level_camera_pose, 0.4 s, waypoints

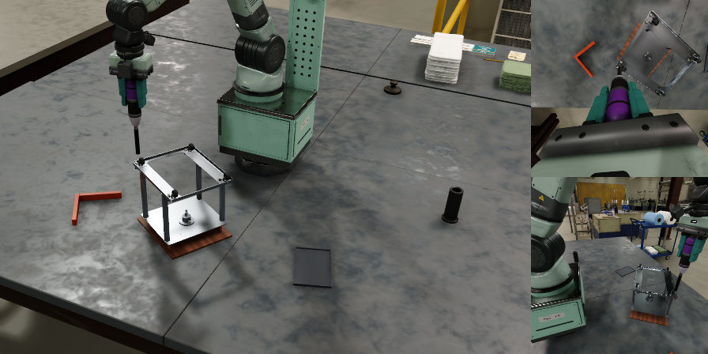R -305 658 1405, 0 100 0, 98 0 -19, 33. Camera 1026, 2 53 85, 100 -4 0
R424665601500600500598500481033

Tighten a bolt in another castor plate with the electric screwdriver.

R422667601500600500598500481000
